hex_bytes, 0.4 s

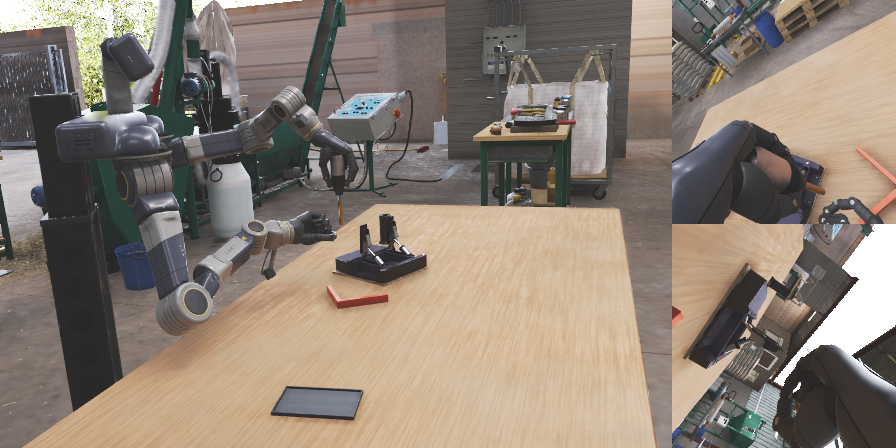R -20 422 1629, 99 10 -3, 3 0 100, 0, tips 17 41 106, 19 53 107, 7 43 68, -10 41 60, -21 41 55. L -9 282 1637, 1 100 1, -100 1 -6, 27, tips 14 -24 125, 23 -66 126, 6 -65 125, -10 -43 56, -21 -42 51. Base. Camera 580, -1 23 97, 100 6 0

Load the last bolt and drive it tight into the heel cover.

800800800800800800FFF80D80B8068008008008008008008008008008008008007F980181E800800800DEE800800800800800800800800800800800800800800800800800800
